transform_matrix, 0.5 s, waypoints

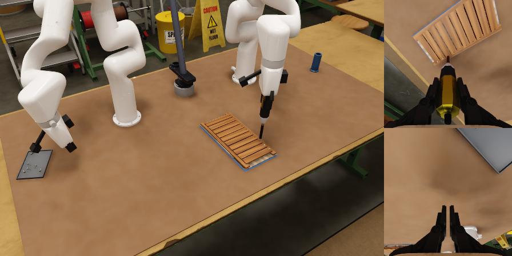R 216 -607 90, -11 24 -97, -98 -18 6, 6. L 504 63 220, 0 1 -100, -87 50 0, 33. Camera 1213 -668 900, -67 39 -64, 51 86 -1
right matrix: 0.154 -0.982 -0.105 0.216 -0.955 -0.175 0.237 -0.607 -0.252 0.064 -0.966 0.090; gripper: 0.006
left matrix: -0.496 -0.868 -0.001 0.504 -0.868 0.496 0.007 0.063 -0.005 0.004 -1.000 0.220; gripper: 0.033

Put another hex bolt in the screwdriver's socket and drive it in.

right matrix: -0.515 -0.857 -0.030 0.191 -0.856 0.512 0.071 -0.711 -0.046 0.063 -0.997 0.091; gripper: 0.008
left matrix: -0.497 -0.868 -0.002 0.504 -0.868 0.497 0.007 0.063 -0.005 0.005 -1.000 0.221; gripper: 0.000
